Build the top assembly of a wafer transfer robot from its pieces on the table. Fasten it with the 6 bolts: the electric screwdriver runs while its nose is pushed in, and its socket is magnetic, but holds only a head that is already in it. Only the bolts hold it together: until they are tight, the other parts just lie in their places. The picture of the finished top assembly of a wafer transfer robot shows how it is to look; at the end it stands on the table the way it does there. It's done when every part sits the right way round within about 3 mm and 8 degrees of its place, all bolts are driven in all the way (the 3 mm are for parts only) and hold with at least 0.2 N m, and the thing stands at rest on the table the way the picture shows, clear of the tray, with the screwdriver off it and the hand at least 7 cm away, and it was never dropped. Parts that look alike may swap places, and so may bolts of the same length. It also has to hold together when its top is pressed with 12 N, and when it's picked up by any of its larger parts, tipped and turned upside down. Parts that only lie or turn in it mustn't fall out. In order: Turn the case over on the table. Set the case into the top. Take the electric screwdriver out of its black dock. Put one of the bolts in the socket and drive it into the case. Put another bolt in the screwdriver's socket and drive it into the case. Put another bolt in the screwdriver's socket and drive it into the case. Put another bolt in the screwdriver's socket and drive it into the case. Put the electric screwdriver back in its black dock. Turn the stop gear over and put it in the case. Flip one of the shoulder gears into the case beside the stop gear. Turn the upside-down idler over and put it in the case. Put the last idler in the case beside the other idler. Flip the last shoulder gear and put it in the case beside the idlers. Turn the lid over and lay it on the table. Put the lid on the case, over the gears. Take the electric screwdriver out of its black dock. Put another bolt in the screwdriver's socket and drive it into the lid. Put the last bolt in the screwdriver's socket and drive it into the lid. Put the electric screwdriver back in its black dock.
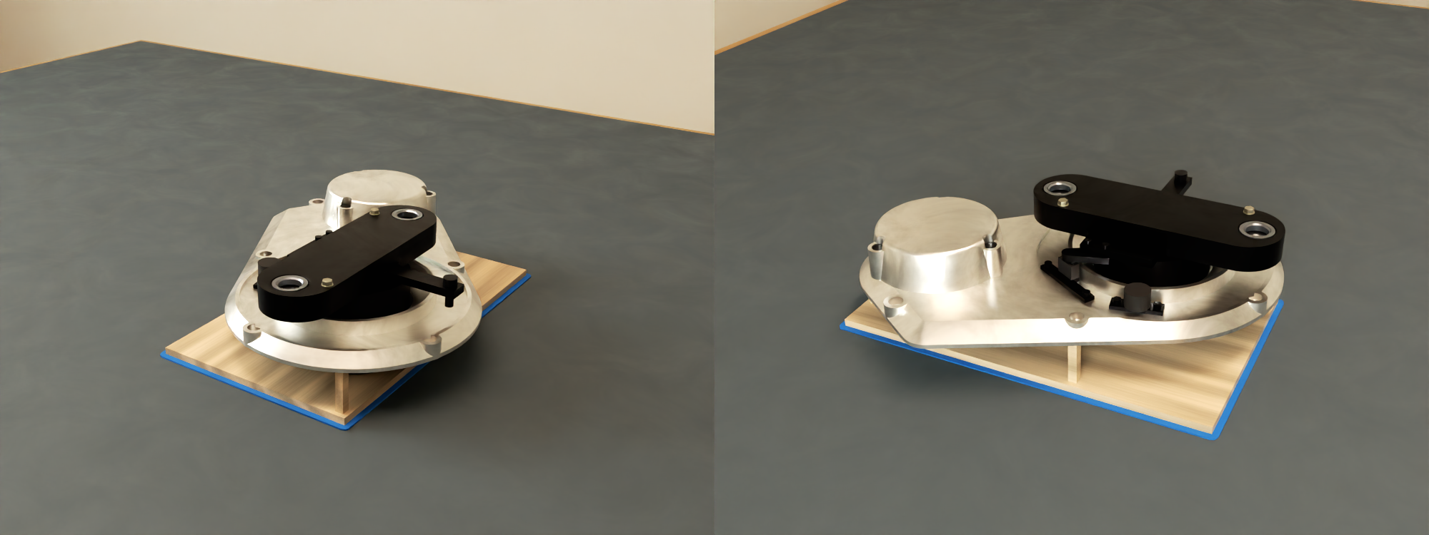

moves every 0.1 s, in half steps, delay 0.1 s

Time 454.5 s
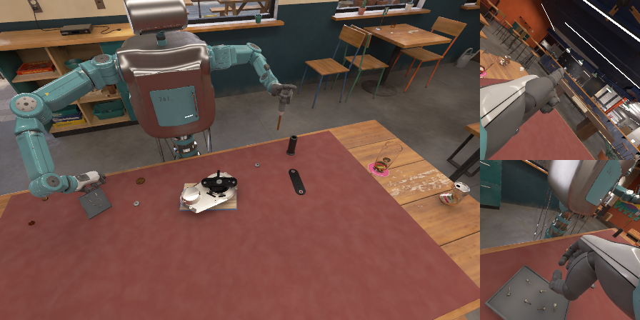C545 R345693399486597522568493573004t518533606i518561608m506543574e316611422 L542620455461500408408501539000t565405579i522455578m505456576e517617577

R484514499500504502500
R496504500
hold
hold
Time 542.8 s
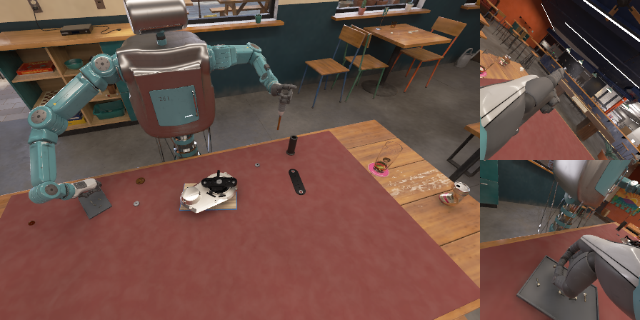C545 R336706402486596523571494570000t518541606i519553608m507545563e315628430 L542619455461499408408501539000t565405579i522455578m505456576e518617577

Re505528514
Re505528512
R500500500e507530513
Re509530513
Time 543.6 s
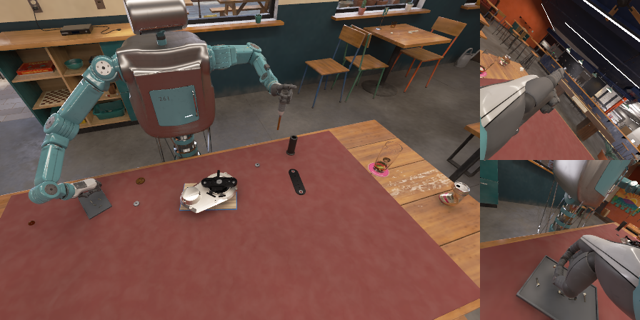C545 R336706402486596523571493570000t518541606i519553608m507545563e318640436 L542619455461499408408501539000t565405579i522455578m505456576e518617577

Re521530510
hold
hold
hold
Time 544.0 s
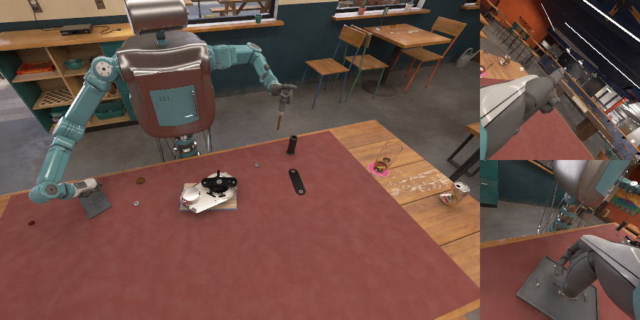C545 R337706402486596523571493570000t518541606i519553608m507545563e322645438 L542619455461500408408501539000t565405579i522455578m505456576e518617577

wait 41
Ri501496498
hold
hold
hold
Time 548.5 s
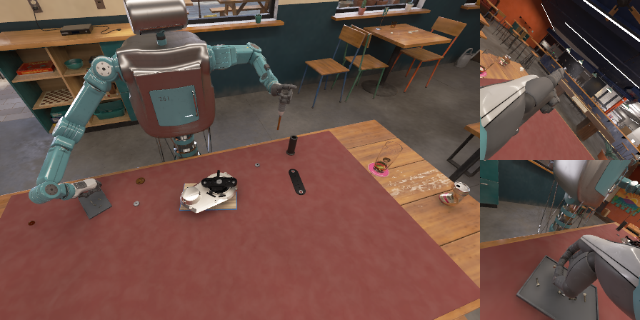C545 R337706402486596523571494570000t518541606i519553608m507545563e322645437 L542619455461499408408501539000t565405579i522455578m505456576e518617577

hold
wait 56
Rt501506496
hold
hold
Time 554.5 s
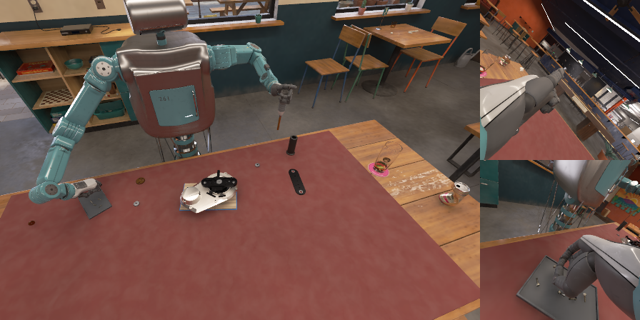C545 R337706402486596523571494570000t518541605i520553608m507545563e322645437 L542619455461499408408501539000t565405579i522455578m505456576e518617577

hold
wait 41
Rt502506497
hold
hold
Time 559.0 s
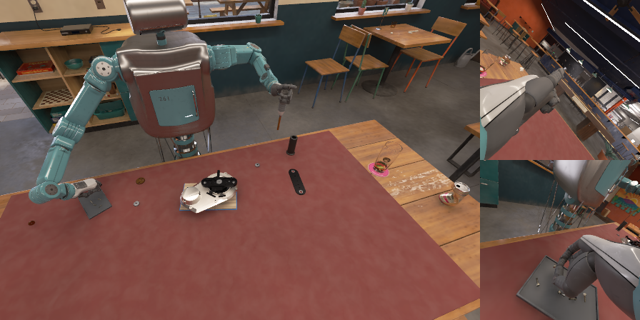C545 R337706402486596523571494570000t518541606i520553608m507545563e322645437 L542619455461499408408501539000t565405579i522455578m505456576e518617577

hold
hold
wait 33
Ri500496498
hold
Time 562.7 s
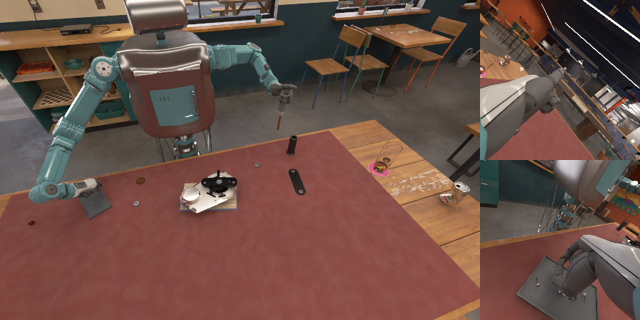C545 R337706402486596523571494570000t519541606i520553608m507545563e322645437 L542619455461499408408501539000t565405579i522455578m505456576e518617577

hold
hold
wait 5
Rt500505496
hold
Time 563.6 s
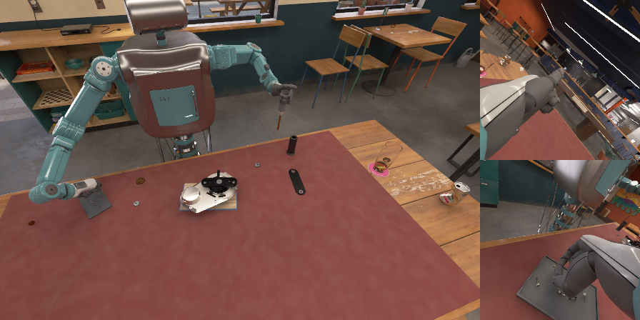C545 R337706402486596523571494570000t519541606i519553608m507545563e322645437 L542619455461499408408501539000t565405579i522455578m505456576e518617577

hold
hold
hold
hold
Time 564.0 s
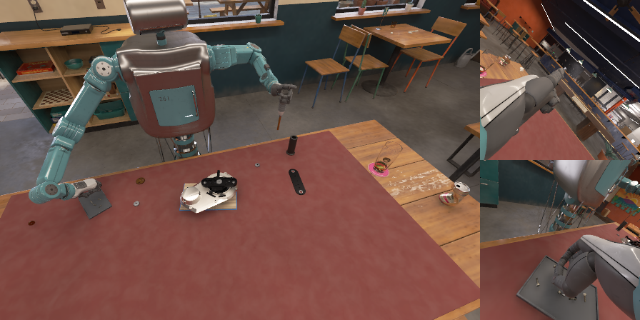C545 R337706402486596523571494570000t519541606i519553608m507545563e322645437 L542619455461499408408501539000t565405579i522455578m505456576e518617577

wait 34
Rt500505496
hold
hold
hold
hold
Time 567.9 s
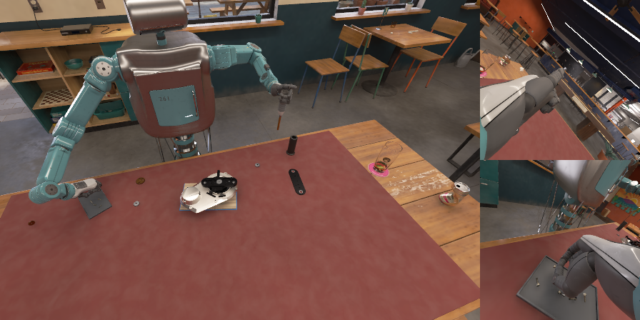C545 R337706402486596523571494570000t518541605i519553608m507545563e322645437 L542619455461499408408501539000t565405579i522455578m505456576e518617577

hold
hold
hold
hold
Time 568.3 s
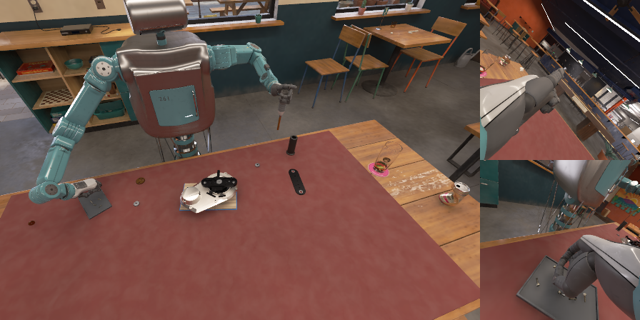C545 R336706402486596523571494570000t518541605i519553608m507545563e322645437 L542619455461499408408501539000t565405579i522455578m505456576e518617577

hold
Rt500505497
hold
Ri501495498
